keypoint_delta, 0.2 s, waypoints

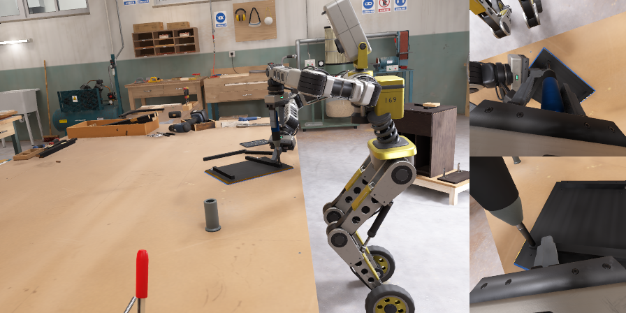R 128 484 1704, -46 57 -68, -83 0 56, 0. L 150 324 1678, -1 100 1, -59 0 -80, 54. Base. Camera 521, -2 26 97, 100 8 0

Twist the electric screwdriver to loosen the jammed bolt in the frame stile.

R499518501503509506504509506 L499501501502499503496499496 B500500500
